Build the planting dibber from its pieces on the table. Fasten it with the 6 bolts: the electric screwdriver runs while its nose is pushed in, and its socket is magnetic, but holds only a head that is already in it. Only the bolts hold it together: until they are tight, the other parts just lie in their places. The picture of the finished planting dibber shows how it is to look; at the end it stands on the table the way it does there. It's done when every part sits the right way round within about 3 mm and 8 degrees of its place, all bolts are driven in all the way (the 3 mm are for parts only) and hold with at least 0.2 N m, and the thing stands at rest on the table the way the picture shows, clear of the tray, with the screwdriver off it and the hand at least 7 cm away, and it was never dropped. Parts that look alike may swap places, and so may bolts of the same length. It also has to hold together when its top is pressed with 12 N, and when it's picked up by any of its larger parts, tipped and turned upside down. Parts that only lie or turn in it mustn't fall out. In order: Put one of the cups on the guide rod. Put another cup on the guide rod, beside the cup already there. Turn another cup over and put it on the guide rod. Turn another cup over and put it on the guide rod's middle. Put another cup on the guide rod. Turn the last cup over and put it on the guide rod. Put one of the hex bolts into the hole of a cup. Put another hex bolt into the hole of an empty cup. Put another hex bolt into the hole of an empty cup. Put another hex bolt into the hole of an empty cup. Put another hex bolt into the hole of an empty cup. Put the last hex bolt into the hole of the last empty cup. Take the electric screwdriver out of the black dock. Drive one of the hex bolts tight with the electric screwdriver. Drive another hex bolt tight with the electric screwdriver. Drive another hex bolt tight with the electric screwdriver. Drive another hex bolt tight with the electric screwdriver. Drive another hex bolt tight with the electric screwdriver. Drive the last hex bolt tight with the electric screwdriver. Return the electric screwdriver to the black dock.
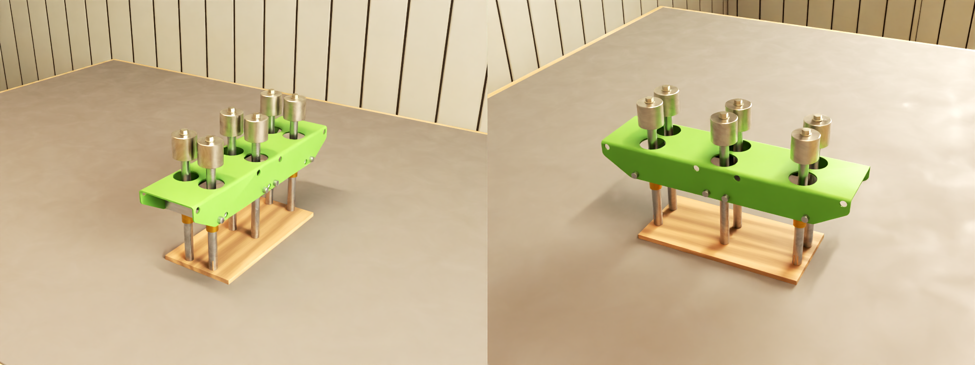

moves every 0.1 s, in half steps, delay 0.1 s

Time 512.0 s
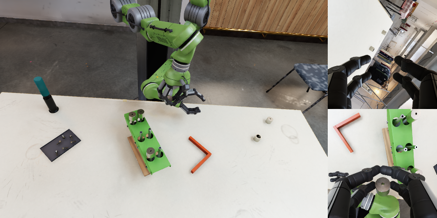C548 R513643386485598485405482475000t518491642i518503640m482521646r482480646e481596459 L557678419596526494526415545042t518529646i518471647m482471647r482530647e536644488

R447510464453546518500 L585512507514464549500
R451512466449544514500 L589510505510466551500
R457514469445540511500 L591510506506468552500
R462516473442536507500 L593510508500472554500
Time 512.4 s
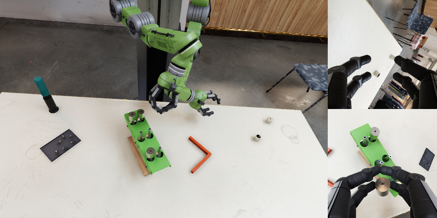C548 R502645377466586461406470516000t518491642i518503640m482521646r482480646e481605463 L575683421578559521545423546042t518529646i518471647m482471647r482530647e542643484

R466516477440532503500 L595506510495474555500
R474516478438526497500 L599502510491476555500
R480520482439520493500 L603500511484480553500
R487524487447514492500 L603496513474482552500
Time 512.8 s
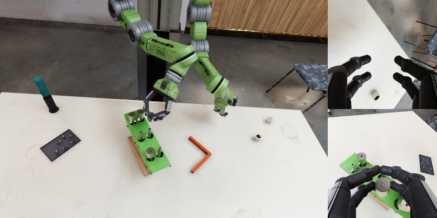C548 R496648371455564438413484547000t518491642i518503640m482521646r482480646e479617469 L596686423543585530562448559042t518529646i518471647m482471647r482530647e552641481

R493528493461508493500 L604494517468484549500
R496524498480502496500 L602494518465488541500
R496518502492500499500 L594496516469492533500
R496510502 L577498514476494520500
